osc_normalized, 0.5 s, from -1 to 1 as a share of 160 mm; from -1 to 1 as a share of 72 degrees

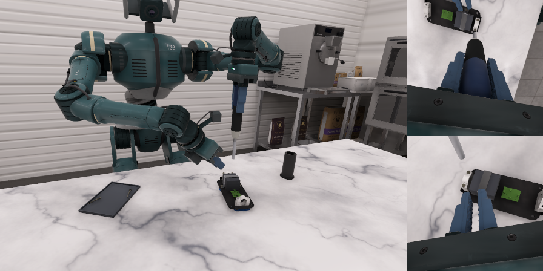R 509 87 89, -17 68 -71, 97 25 0, 10. L 483 155 249, -1 -2 -100, -98 20 0, 31. Base. Camera 1051 -213 373, -86 40 -31, 41 91 4

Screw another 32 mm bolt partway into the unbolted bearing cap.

[-0.150, -0.670, -0.070, -0.204, -0.052, -0.012, 0.82, 0.249, -0.030, -0.074, -0.266, 0.084, -0.045, 0.99, 0.000, 0.000, 0.000]
